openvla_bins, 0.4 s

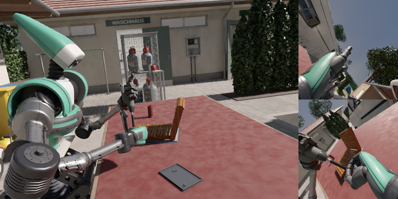R -73 141 960, -37 3 93, 93 -6 37, 0, tips 18 41 106, 19 53 108, 7 45 62, -10 43 56, -22 42 51. L -123 -61 938, -35 -20 -91, -90 35 27, 0, tips 65 -96 79, 22 -40 74, 5 -41 76, -11 -35 72, -28 -43 75. Base. Camera 481, -9 -97 -22

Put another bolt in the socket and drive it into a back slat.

128 128 127 125 112 131 0 128 128 128 128 128 128 128 128 128 128 128 128 128 128 128 128 128 128 128 128 128 1 128 128 128 128 128 128 128 128 128 128 128 128 128 128 128 128 128 128
